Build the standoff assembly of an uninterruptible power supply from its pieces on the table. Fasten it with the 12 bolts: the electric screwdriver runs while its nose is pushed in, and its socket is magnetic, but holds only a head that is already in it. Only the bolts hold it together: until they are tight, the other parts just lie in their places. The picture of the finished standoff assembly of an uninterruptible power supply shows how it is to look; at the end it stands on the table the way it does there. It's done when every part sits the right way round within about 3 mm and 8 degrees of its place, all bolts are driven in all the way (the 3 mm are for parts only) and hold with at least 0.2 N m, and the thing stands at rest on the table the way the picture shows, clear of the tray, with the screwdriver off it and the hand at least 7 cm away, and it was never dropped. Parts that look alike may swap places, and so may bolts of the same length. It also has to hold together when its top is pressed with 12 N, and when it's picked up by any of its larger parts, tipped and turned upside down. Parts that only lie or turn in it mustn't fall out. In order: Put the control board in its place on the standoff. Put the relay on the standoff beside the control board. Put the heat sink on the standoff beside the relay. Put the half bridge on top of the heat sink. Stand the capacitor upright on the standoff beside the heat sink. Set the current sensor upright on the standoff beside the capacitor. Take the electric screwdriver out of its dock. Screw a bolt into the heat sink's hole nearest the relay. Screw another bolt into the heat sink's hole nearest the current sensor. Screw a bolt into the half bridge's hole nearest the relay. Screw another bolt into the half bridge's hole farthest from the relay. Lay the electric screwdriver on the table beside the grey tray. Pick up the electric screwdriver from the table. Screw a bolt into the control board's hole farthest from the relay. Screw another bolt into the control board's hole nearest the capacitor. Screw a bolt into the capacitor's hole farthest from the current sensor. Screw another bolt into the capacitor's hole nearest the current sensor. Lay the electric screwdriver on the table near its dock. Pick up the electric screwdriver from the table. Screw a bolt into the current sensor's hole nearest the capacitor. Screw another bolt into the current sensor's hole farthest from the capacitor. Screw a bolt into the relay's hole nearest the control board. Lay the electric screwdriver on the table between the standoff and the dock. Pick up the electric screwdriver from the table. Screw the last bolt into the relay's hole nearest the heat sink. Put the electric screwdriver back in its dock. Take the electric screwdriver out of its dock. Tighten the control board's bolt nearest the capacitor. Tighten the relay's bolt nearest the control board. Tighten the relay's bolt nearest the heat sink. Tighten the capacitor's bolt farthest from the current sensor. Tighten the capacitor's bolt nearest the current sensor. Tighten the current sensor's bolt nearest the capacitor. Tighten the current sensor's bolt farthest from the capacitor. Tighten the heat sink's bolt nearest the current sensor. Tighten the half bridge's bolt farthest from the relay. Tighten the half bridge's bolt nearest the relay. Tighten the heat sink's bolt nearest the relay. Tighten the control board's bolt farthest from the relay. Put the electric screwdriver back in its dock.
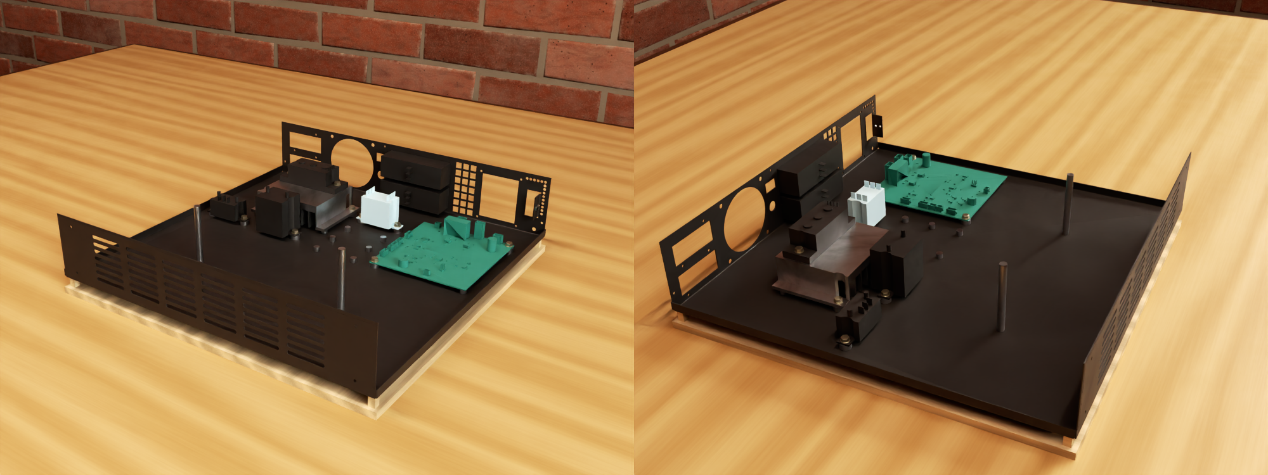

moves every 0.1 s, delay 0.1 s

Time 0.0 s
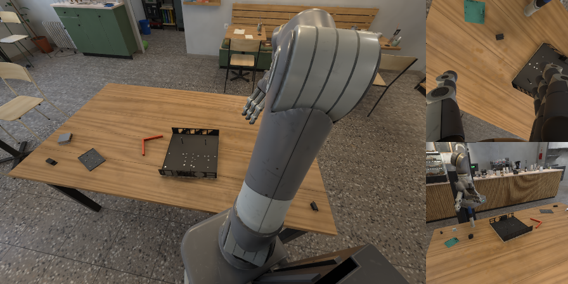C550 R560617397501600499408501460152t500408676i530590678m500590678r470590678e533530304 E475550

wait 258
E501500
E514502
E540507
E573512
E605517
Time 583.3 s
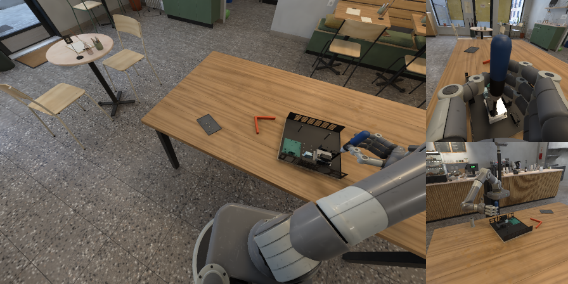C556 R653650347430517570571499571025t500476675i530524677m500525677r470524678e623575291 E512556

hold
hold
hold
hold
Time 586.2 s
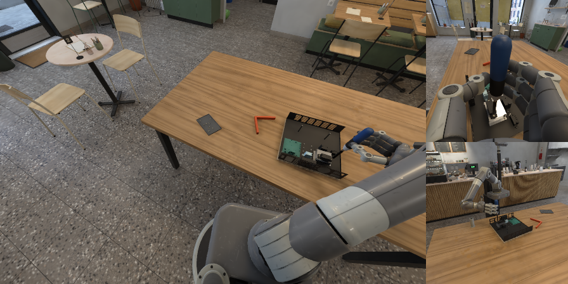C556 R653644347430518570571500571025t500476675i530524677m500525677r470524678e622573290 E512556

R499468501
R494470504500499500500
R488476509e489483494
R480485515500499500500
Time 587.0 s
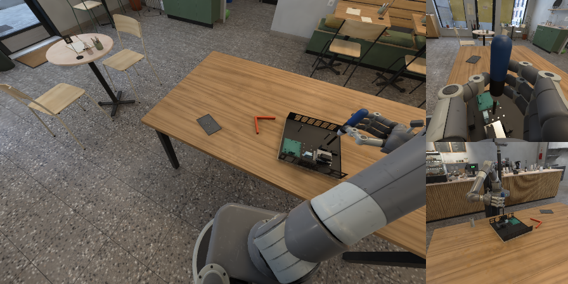C556 R636630359428518567568500573025t500476675i530524677m500525677r470524678e608558295 E512556

R460508529500497499500e478494523
R459508529500498500500
R458508529499498500500
R457508527499498500500
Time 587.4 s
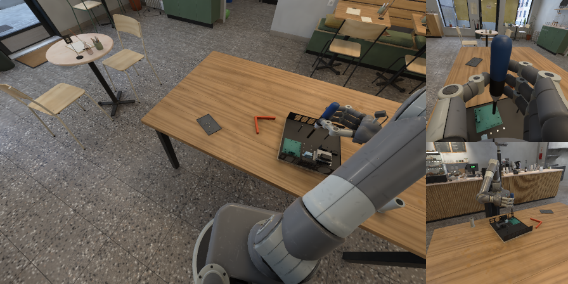C556 R620634371426518565566500575025t500476675i530524677m500525677r470524678e601556302 E512556

R456508526500498499500
R456507524500498499500
R456507521500498500500e476495515
R454508520500498500500
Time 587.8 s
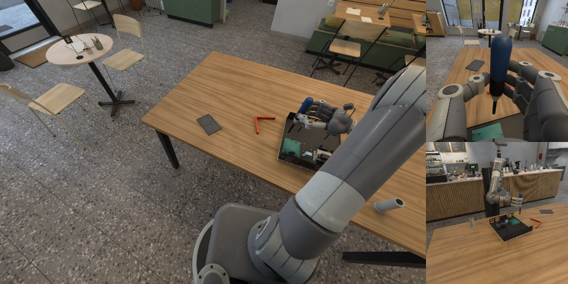C556 R601637383424519562563499577025t500476675i530524677m500525677r470524678e591554309 E512556

R453508520500498500500
R452507520500497500500
R453508519
R454508518500498499500
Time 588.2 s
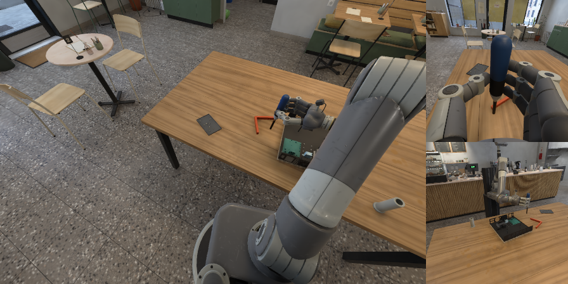C556 R577642393422519559560500580025t500476675i530524677m500525677r470524678e579552316 E512556

R454508517500498499500e475499512
R453508516500498500500
R452509516500498500500
R452507515500498500500
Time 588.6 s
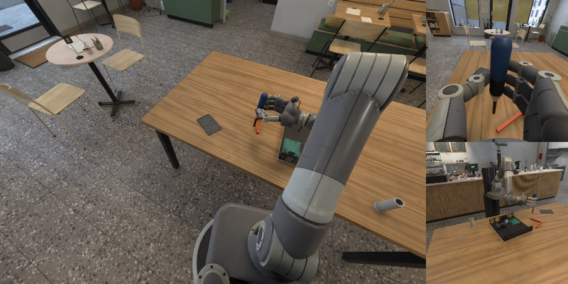C556 R559646399420519556557500582025t500476675i530524677m500525677r470524678e571553320 E512556

R452506514500498500500
R452505513
R452505513500499500500e473501507
R452505513500498500500
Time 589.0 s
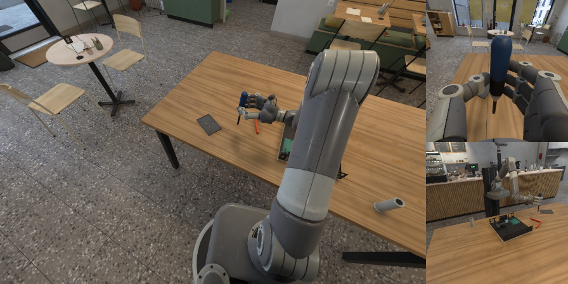C556 R535649407418519554555500584025t500476675i530524677m500525677r470524678e559553325 E512556

R451506513500498499500
R452506513500499500500
R452505512500499500500
R452505513500498500500
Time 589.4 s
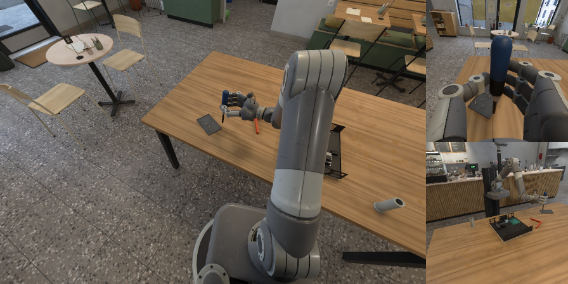C556 R516652412416519552552500585025t500476675i530524677m500525677r470524678e551555328 E512556

R454505513
R460505511500499500500
R467504508e481506504
R476503505
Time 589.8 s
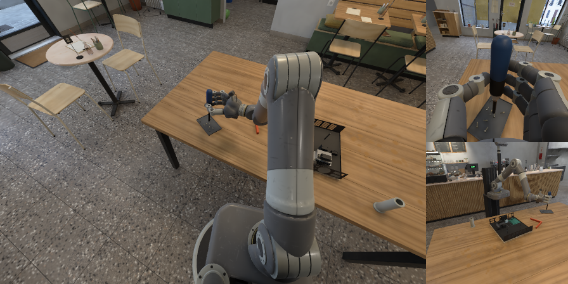C556 R497654418415519549550500587025t500476675i530524677m500525677r470524678e543558331 E512556

R485502503500500500500
R494500501
hold
hold
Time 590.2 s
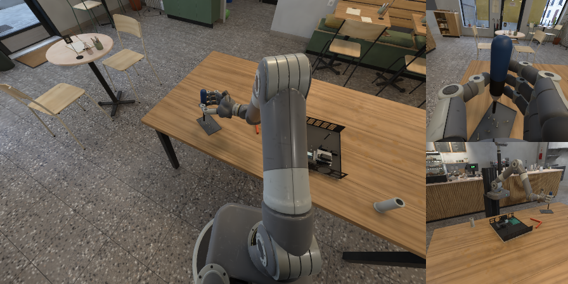C556 R491655419415519549550500587025t500476675i530524677m500525677r470524678e538559332 E512556

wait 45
R501500500
R503503499
R506506498
R508508497
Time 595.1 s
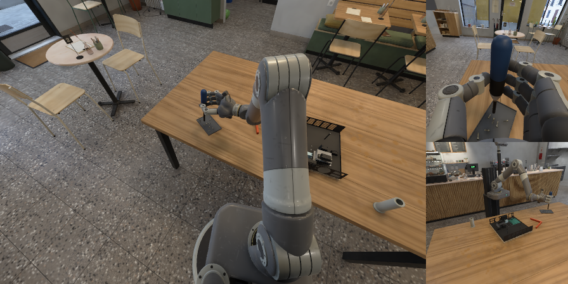C556 R492656419415519549550500587025t500476675i530524677m500525677r470524678e539560332 E512556

R507509497
R503508498
R501505499
R501503500
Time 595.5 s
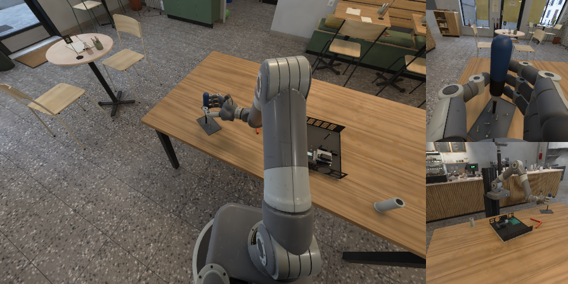C556 R495660418415519549550500587025t500476675i530524677m500525677r470524678e540562334 E512556

Rr500484495
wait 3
R500501500
hold
R502501499500497499500
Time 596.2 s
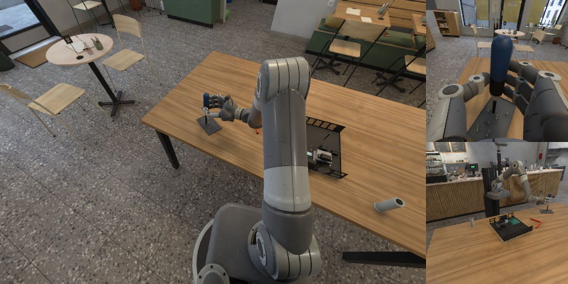C556 R495661418415519549550500587025t500476675i530524677m500525677r470524678e540563334 E512556

R505501498500493499500
R509501498500488500500r500485494
R512501497500483500500
R514500496500481500500i500490497
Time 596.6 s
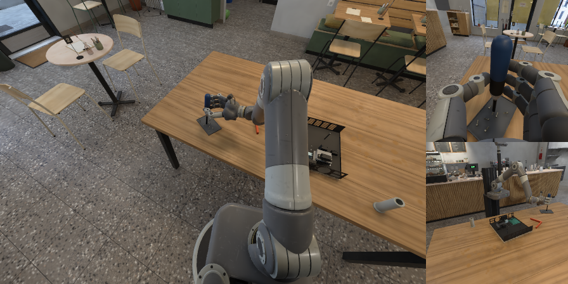C556 R497661417409519537538500593025t500476675i530524677m500525677r470524678e543565336 E512556

R514500496500480500500
R514501496500480500500
R513501497500480500500
R513501496500480499500
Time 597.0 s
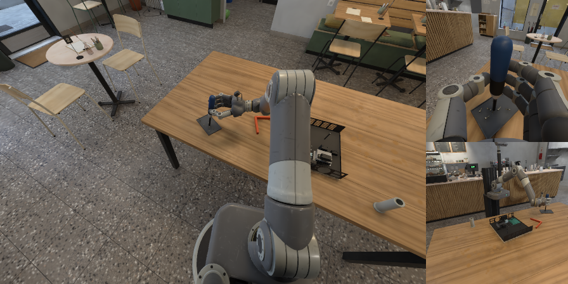C556 R503661415402519509510499600025t500476675i530524677m500525677r470523678e552574342 E512556

R513501496500480499500e512531513
R513501495500479500500
R512500495499479500500
R512500496499481500500
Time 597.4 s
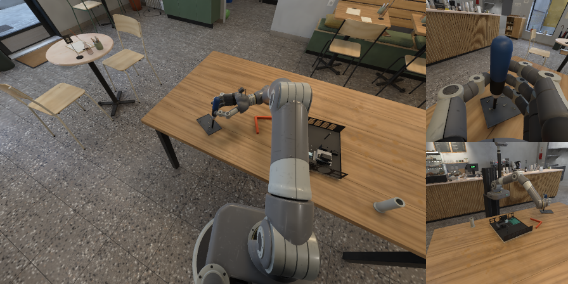C556 R509661412404519479479499598025t500476675i530524677m500525677r470523678e558587347 E512556

R511500497500484500500
R510500498500490500500
R510500499500496500500
R509499498i500492498m500487496r500484494
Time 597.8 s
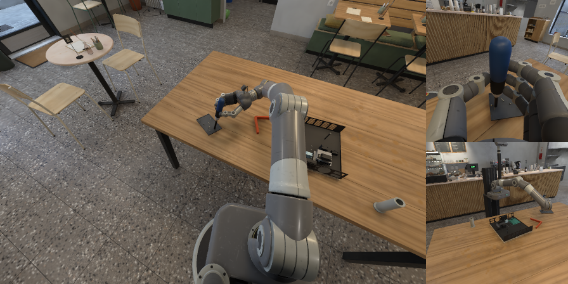C556 R513661411410519461460499592025t500476675i530523677m500525677r470524677e562601350 E512556

R507498499
R504496500
R501494500r500485495
R494491498501500497500
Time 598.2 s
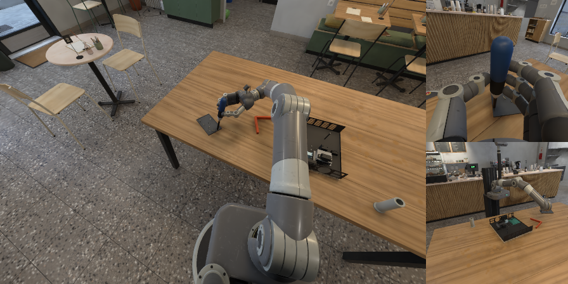C556 R516660411410519461460499592025t500476675i530524677m500525677r470523677e564601350 E512556

R487490495504501492500
R479491491507501487500
R474496486510502483500e460441483
R470500483512503479500r500486495
